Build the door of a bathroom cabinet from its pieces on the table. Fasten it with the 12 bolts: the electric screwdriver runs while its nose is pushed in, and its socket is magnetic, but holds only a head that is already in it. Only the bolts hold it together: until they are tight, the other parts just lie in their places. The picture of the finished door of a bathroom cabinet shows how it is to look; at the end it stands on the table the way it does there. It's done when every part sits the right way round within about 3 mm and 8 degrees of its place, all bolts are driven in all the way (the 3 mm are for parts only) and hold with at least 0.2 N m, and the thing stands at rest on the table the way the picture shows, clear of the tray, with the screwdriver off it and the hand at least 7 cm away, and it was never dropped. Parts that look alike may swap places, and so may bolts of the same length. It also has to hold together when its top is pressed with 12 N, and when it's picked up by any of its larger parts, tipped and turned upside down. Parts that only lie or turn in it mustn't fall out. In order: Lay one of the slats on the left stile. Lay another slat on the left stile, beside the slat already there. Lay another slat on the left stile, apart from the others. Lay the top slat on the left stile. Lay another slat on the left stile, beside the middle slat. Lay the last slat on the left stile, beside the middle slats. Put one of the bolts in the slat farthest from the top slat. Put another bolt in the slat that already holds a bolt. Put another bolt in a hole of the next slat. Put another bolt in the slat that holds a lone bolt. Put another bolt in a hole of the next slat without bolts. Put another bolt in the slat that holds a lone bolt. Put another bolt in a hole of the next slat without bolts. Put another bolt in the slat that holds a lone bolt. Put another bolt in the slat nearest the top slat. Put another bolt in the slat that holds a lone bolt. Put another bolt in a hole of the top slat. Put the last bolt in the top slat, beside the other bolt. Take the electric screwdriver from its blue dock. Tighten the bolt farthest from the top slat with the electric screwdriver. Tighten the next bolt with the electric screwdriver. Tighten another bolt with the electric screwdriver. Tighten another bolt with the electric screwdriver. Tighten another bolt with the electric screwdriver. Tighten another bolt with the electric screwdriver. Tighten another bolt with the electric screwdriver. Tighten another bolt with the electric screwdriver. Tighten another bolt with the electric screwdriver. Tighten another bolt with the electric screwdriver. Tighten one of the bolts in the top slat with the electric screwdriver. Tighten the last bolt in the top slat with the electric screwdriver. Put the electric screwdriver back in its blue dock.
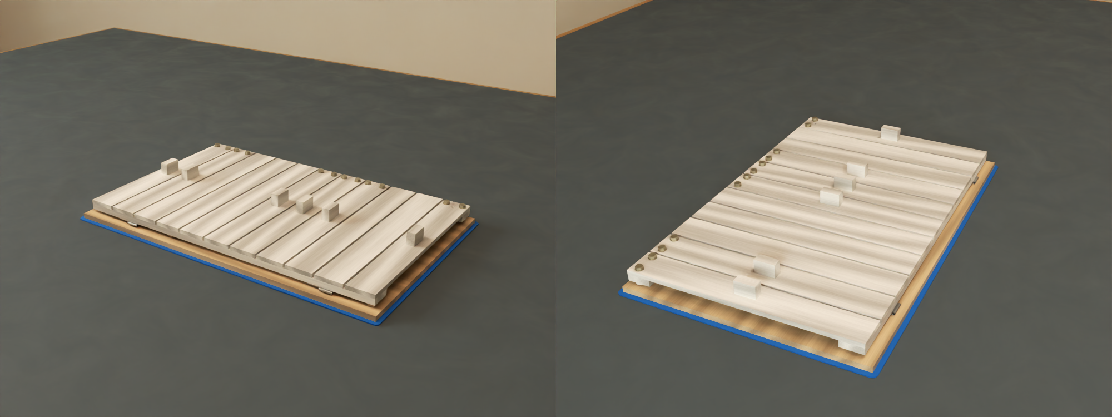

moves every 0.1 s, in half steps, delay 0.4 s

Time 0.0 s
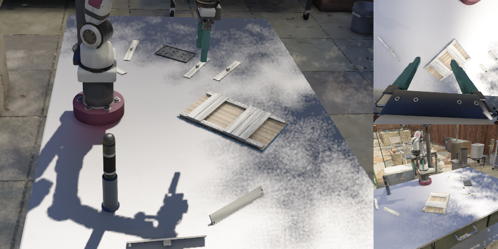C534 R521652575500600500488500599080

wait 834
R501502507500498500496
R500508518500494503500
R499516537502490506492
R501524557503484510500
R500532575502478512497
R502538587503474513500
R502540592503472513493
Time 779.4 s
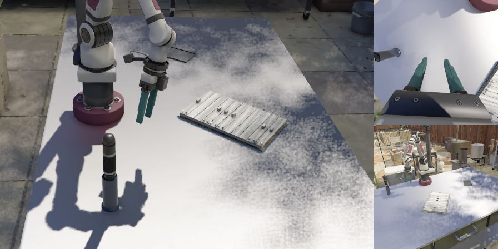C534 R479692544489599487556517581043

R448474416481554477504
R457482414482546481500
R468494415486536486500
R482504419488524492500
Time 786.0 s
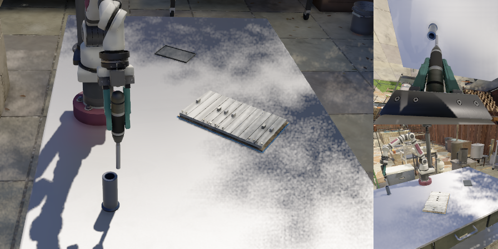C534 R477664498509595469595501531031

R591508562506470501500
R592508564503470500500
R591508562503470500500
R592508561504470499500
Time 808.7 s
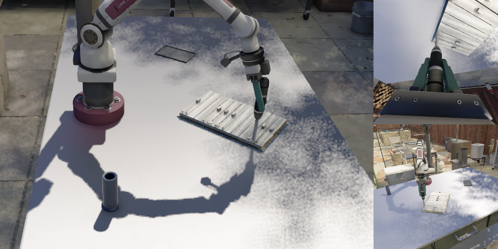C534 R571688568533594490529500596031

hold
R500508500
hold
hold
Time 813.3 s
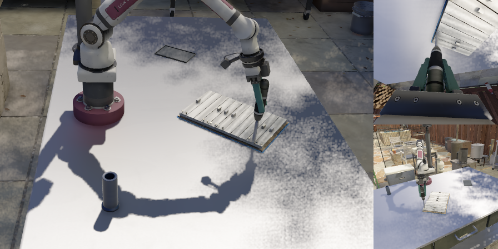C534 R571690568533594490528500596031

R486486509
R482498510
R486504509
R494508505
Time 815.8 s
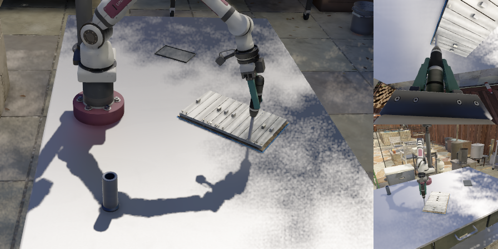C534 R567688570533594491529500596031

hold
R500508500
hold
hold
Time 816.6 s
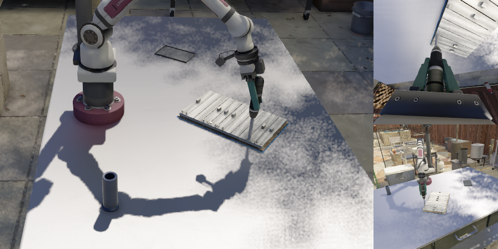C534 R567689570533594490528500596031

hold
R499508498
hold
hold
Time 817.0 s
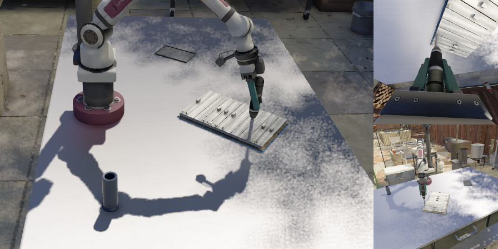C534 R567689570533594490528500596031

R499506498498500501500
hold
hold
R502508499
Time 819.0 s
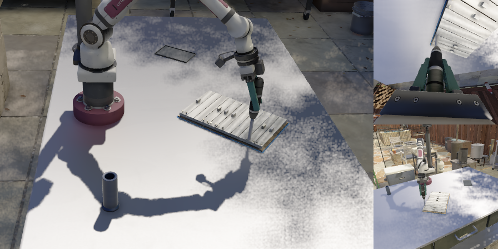C534 R567690570533594491528500596031

hold
hold
hold
hold
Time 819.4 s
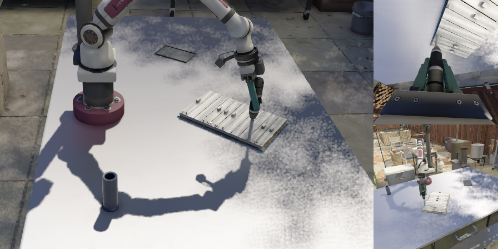C534 R567690570533594491528500596031

hold
hold
hold
hold
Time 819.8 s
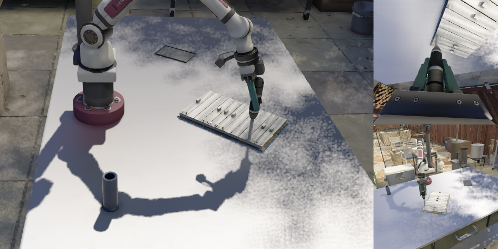C534 R567690570533594491528500596031

hold
hold
hold
hold
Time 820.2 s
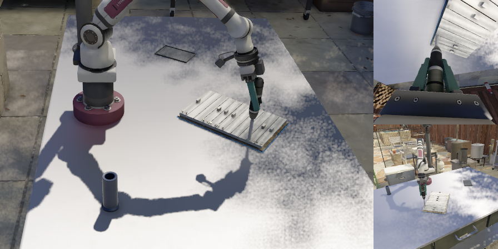C534 R567690570533594491528500596031

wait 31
R499500498
R499488498
R497478500
R494468502
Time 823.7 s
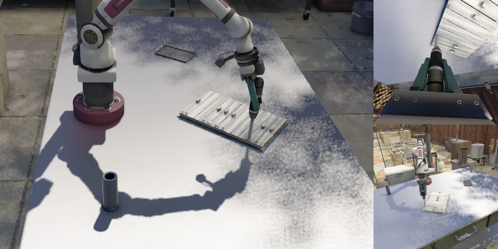C534 R567690570533594491528500596031

R482472513498504501500
R461486525498510501500
R447496534500512503500
R444498536501512502500
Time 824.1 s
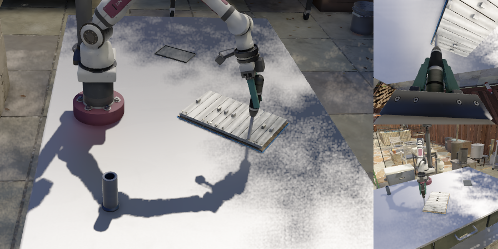C534 R566685570533594490529500596031

R445498538501512502500
R445498538500510500500
R455502530502508499500
R468506521503506500500
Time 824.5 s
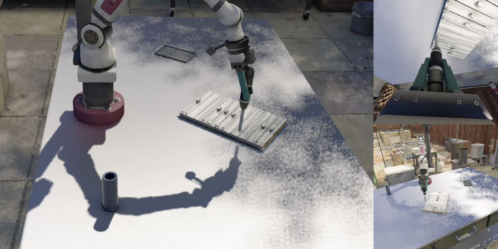C534 R557684576532594486536501593031

R483506514
hold
hold
hold
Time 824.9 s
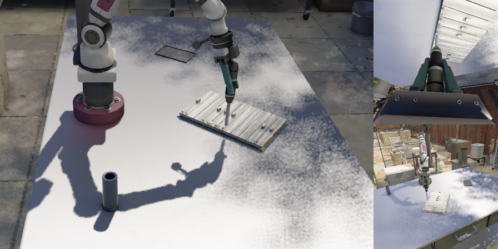C534 R547685583532594485542500591031

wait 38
R499502498
R499506498
R500508500
R500506500
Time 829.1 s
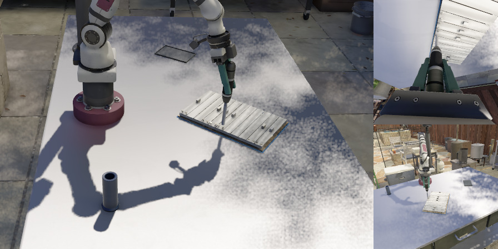C534 R547685583531594485542500591031

R500504500
R500504500
hold
hold
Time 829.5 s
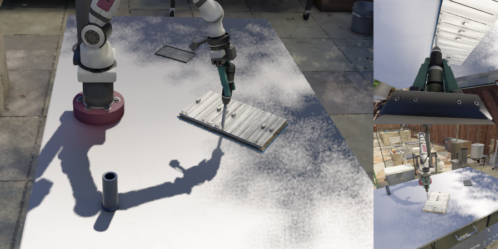C534 R547687583531594485542500591031

hold
hold
hold
hold
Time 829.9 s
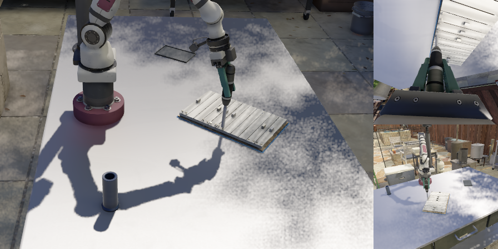C534 R547687583531594485542500591031

hold
R500502500
R500506500
R500508500
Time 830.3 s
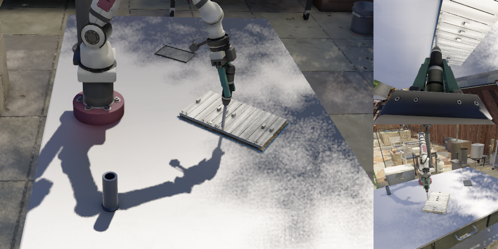C534 R547687583531594485542500591031

R498510501
R498512501
R500510500
hold
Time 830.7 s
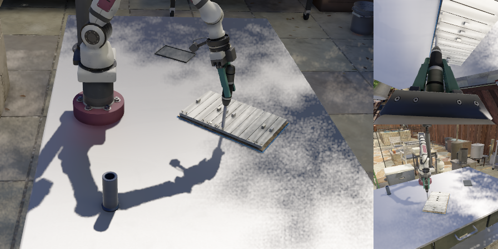C534 R547688583532594485542500591031

hold
R500506500
hold
hold
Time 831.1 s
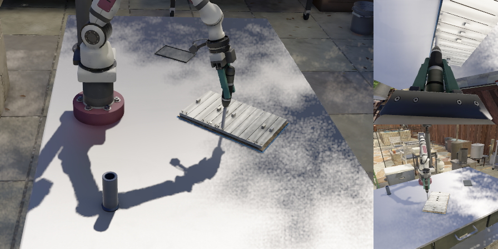C534 R547689583531594485542500591031

hold
R500508500
hold
hold
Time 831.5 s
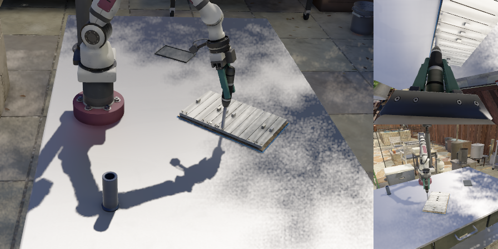C534 R547689583531594485542500591031

hold
hold
hold
hold
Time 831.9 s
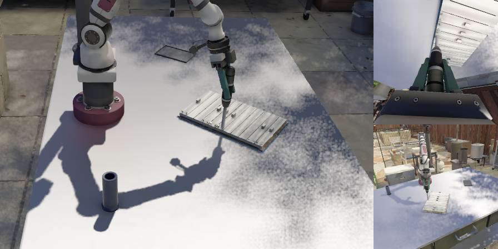C534 R547689583531594485542501591031

hold
hold
hold
hold
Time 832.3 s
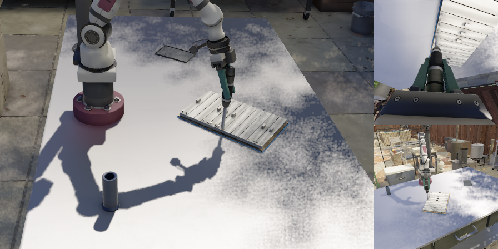C534 R547689583531594485542501591031

R500506500
hold
hold
R500506500
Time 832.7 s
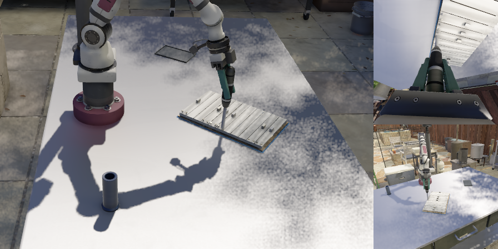C534 R547689583531594485542501591031

hold
hold
R499506498
hold
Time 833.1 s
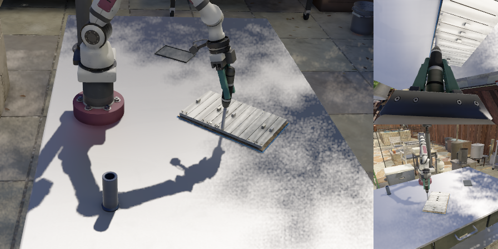C534 R547689583531594485542501591031

R500506500
hold
hold
hold
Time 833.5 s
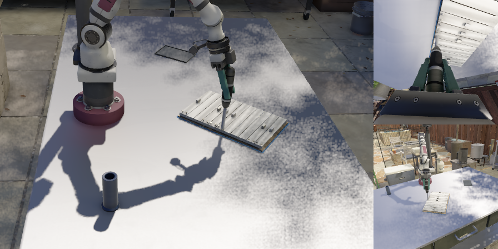C534 R547689583531594485542500591031

hold
R500506500
hold
hold
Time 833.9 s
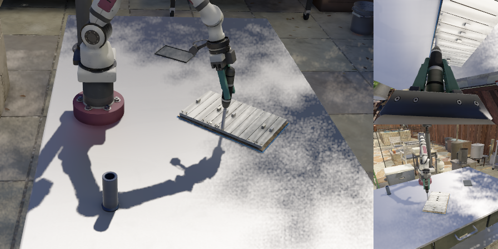C534 R547689583531594485542501591031

hold
hold
hold
hold
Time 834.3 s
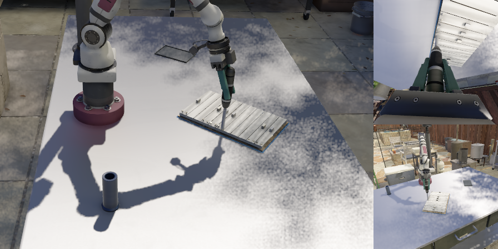C534 R547690583531594485542501591031

hold
hold
hold
hold
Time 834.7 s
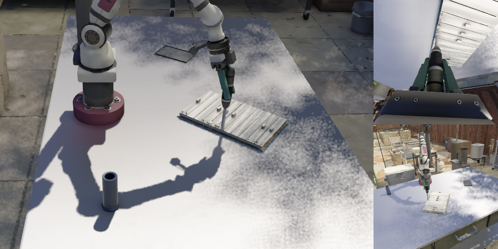C534 R547690583531594485542501591031

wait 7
R500500500
R500490500
R498484501
R498476501
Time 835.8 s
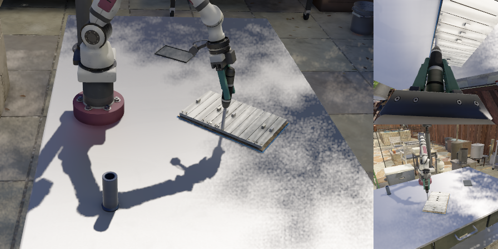C534 R547690583531594485542501591031

R494478505
R485488510
R483498511
R488506507
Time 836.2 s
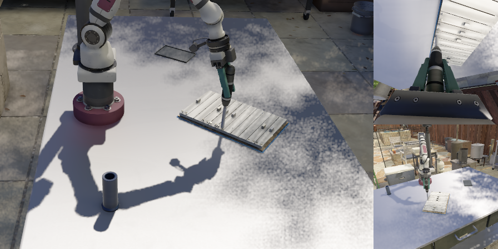C534 R546687583531594485542500591031

R494508505
R497508503
R500504500
hold
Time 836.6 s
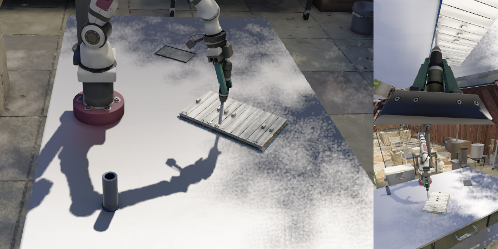C534 R543686585531594485542500591031

hold
hold
hold
hold
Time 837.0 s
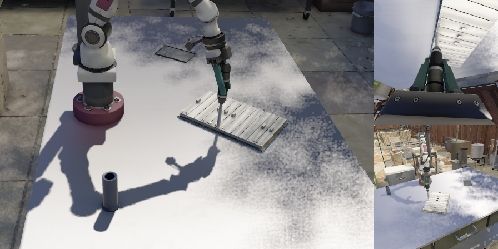C534 R543687585531594485542500591031

hold
R500500500
R500504500
R498508501
R498510501
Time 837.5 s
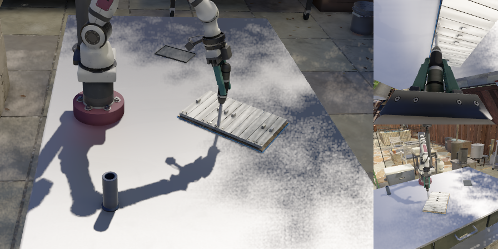C534 R543687585531594485542500591031

R500510500
R500512500
hold
hold
hold
